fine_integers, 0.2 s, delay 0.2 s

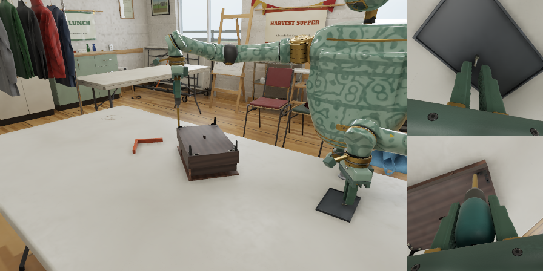R 480 -590 261, 1 0 -100, -67 -74 -1, 34. L 452 113 28, 0 0 -100, -83 -56 0, 11. Base. Camera 1269 240 515, -70 -61 -36, -65 76 -1
47961,-58971,26100,-29289,11314,-186,3401,45196,11256,2760,27761,-14693,-40,1101,0,0,0

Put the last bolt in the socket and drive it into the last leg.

47783,-58801,25888,-29289,11319,-195,0,45185,11267,2765,27760,-14694,-37,1102,3,7,0
